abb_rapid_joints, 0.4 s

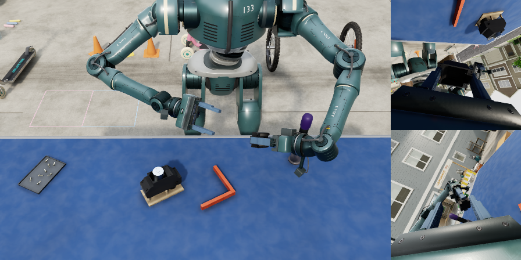R joints 28 54 -55 121 -133 -5 60, 446 -60 259, 55 83 8, 53 -27 -81, 63. L joints 84 29 -104 57 -21 89 34, 480 90 208, -53 -74 -42, 51 -67 54, 63. Torso joints 408. Base. Camera 1232 -108 1035, -69 -1 -72, 0 100 -1
T_ROB_R: MoveAbsJ [27.6,54.5,-54.9,121.0,-133.2,-5.3,59.9], vmax, fine, tool0;
T_ROB_R: g_MoveTo 63.4;
T_ROB_L: MoveAbsJ [83.5,29.0,-104.3,57.2,-20.9,88.8,34.3], vmax, fine, tool0;
T_ROB_L: g_MoveTo 62.8;
Set_torso [407.6];
Set_base [0.0,0.0,0.0];

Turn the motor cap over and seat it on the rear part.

T_ROB_R: MoveAbsJ [27.6,54.4,-54.8,121.1,-133.1,-5.1,59.7], vmax, fine, tool0;
T_ROB_L: MoveAbsJ [78.4,21.6,-97.7,54.7,-11.5,87.7,37.7], vmax, fine, tool0;
T_ROB_L: g_MoveTo 58.0;
